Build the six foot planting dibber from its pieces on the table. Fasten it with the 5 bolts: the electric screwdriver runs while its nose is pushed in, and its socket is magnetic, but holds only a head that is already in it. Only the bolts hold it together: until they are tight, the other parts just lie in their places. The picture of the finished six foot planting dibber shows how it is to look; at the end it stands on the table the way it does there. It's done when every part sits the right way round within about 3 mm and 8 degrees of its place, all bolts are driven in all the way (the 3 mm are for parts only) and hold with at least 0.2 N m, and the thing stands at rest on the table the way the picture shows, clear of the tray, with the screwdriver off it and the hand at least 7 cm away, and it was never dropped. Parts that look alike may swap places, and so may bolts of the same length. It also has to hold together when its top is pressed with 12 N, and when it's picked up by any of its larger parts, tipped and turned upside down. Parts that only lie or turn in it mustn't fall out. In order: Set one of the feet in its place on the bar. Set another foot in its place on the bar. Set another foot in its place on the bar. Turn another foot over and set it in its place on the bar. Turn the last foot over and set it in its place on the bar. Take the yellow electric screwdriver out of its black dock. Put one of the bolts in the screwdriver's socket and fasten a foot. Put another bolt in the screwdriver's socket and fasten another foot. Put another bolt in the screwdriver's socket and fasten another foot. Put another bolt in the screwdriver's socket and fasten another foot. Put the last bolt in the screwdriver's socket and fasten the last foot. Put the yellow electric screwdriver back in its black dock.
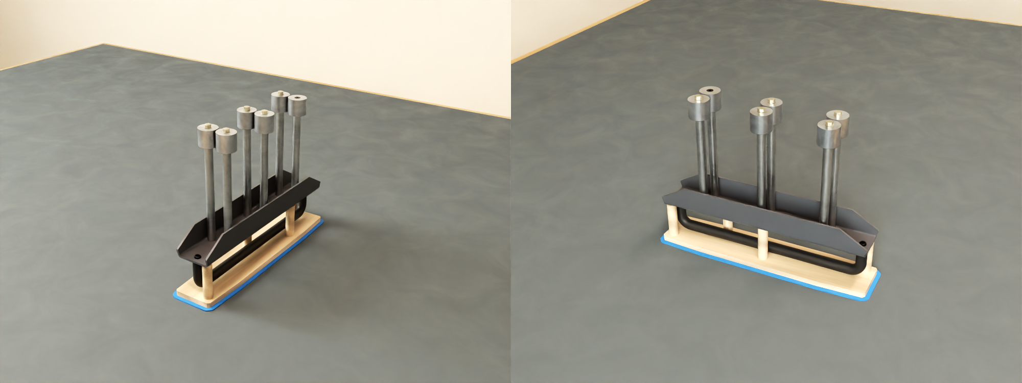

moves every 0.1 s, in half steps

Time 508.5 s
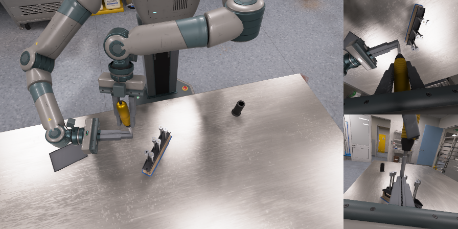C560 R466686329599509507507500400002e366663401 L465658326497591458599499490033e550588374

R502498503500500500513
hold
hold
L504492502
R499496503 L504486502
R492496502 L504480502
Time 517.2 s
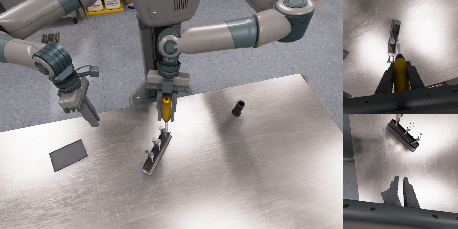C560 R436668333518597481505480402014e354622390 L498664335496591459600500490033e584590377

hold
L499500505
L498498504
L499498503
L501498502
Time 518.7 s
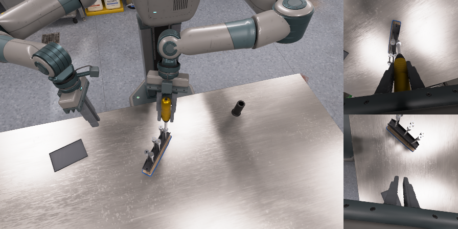C560 R436668333518597481505480402014e354622390 L498665335496591459600500490033e584591377

hold
L501498502
hold
hold
hold
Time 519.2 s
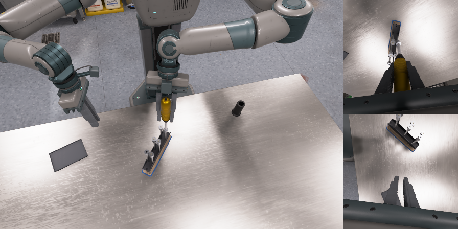C560 R436668333518597481505480402014e354622390 L498665335496591459600500490033e583591377

L502498503
hold
Le502512499
hold
L500498504
hold
L500498507
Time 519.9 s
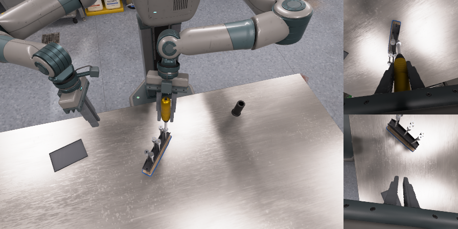C560 R436668333518597481505480402014e354622390 L498665335496591459600500490033e584592376

hold
L500498507
hold
L499498503
L498498501
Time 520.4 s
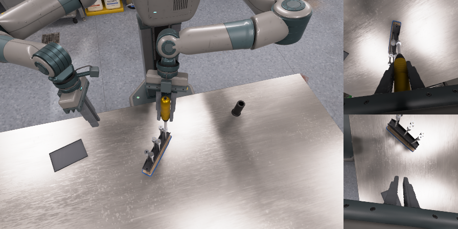C560 R436668333518597481505480402014e354622390 L498665336496591459599499490033e583592376

hold
L500498500
L502498499
L503498501
L505498501
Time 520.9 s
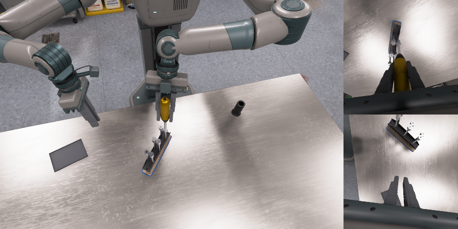C560 R436668333518597481505480402014e354622390 L497665335496591459600500490033e583592376

hold
L505496504
L503498505
hold
L500498504
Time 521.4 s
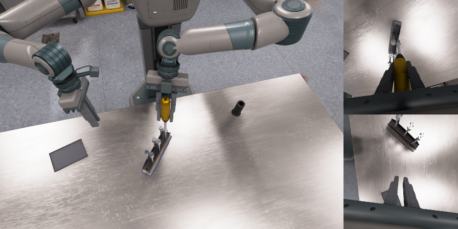C560 R436668333518597481505480402014e354622390 L498665335496591459599500490033e584593376

hold
hold
L502500503
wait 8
L502504503
L502506503
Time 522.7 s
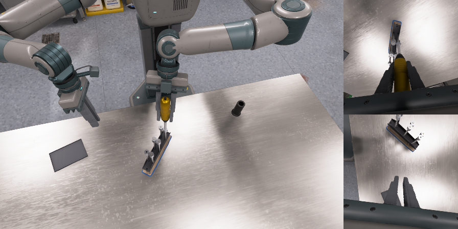C560 R436668333518597481505480402014e354622390 L497665335496591458599500490033e583593376

hold
L502506503
L502506503
L502508503
hold
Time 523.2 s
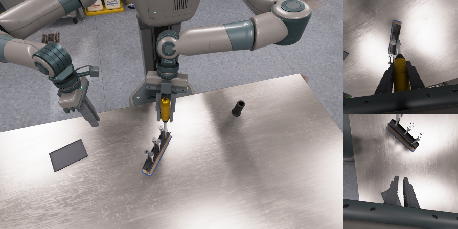C560 R436668333518597481505480402014e354622390 L497666335496591458600500490033e583593376

hold
L502506503
L502508503
hold
hold
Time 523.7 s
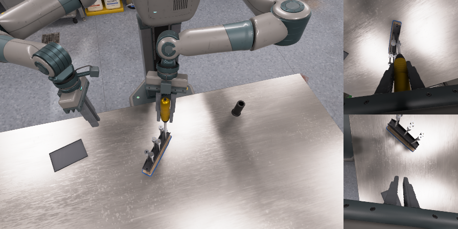C560 R436668333518597481505480402014e354622389 L497666335496591458600500490033e583593376

L502508503
hold
hold
hold
L502508503
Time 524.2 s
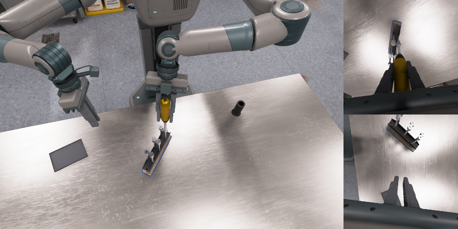C560 R436668333518597481505480402014e354622389 L497667335496591458600500490033e583593376

hold
hold
L502508503
hold
L502510503
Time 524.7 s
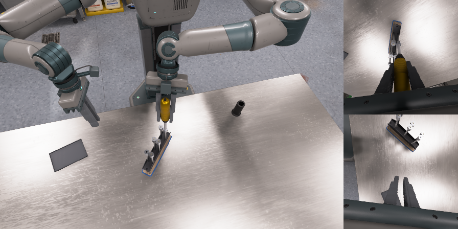C560 R436668333518597481505480402014e354622389 L497667335496591458600500490033e583594376

hold
L502508503
hold
hold
L502508503
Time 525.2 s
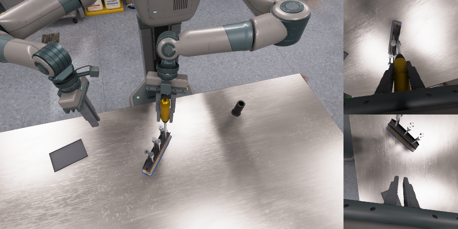C560 R436668333518597481505480402014e354622389 L497667335496591458600500490033e583594376

hold
L502508503
hold
hold
L502510503
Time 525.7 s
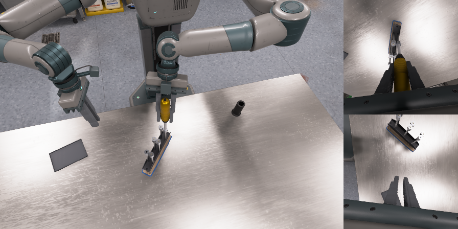C560 R436668333518597481505480402014e354622389 L497667335496591458600500490033e583594376

hold
L502508503
hold
hold
hold
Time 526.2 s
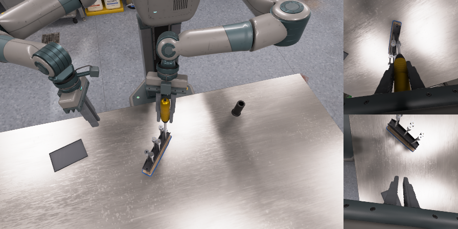C560 R436668333518597481505480402014e354622389 L497667335496591458600500490033e583594376

L502508503
hold
hold
L502508503
hold
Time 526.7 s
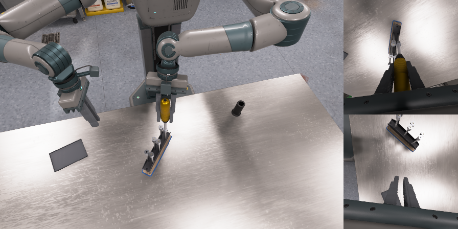C560 R436668333518597481505480402014e354622389 L497667335496591458600500490033e583594376

hold
L502510503
hold
L504508502500502500500
hold
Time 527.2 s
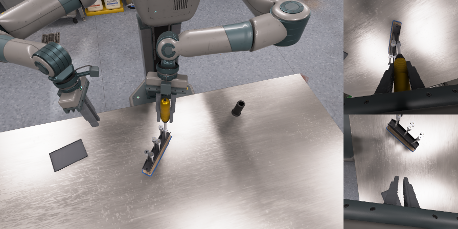C560 R436668333518597481505480402014e354622389 L497667335496591458600500490033e583594376

hold
hold
hold
hold
hold
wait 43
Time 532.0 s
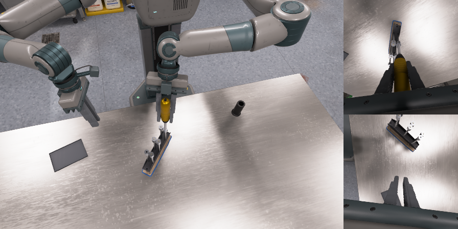C560 R436668333518597481505480402014e354622389 L497667335496591458599500490033e584594376

L501504502
L502498503
L502490503
L502486503
L501482502
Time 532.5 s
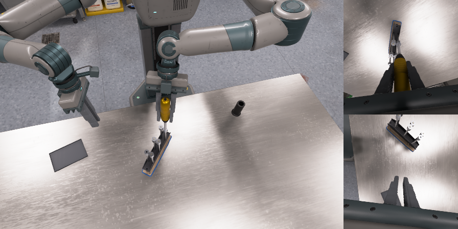C560 R436668332518597482505480402014e354623389 L497666335496591458599500490033e584593376

L501476502
L513464506502496499500
L527456514501492502500
L555458523505482504500
L588468534509470507500
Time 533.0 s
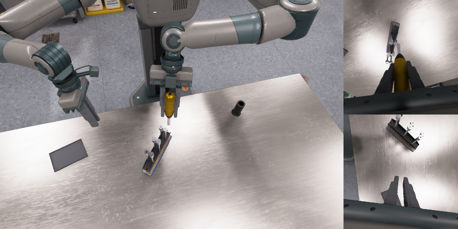C560 R436668333518597481505480402014e354622390 L503660337498592460600501496033e587589378

L616480543513458506500
L632486547515450505500
L639492550515442505500
L642498555515436505500
L641500558515430503500
